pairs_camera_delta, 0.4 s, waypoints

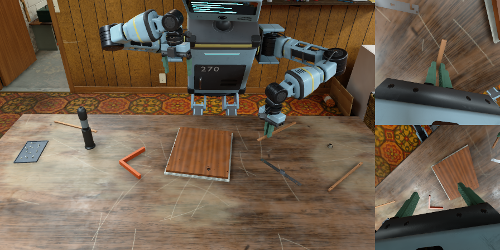R -40 -226 1226, 8 83 55, 90 17 -39, 97. L 364 39 1316, -1 82 57, -57 -47 67, 9. Base. Camera 1587, 0 -83 -56

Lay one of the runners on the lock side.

R: position x=+26 y=+28 z=-13 rotation rx=+2.8 ry=+36.5 rz=+14.7 grip=-15 | L: position x=-33 y=-40 z=-13 rotation rx=+0.3 ry=+13.9 rz=+20.2 grip=-8
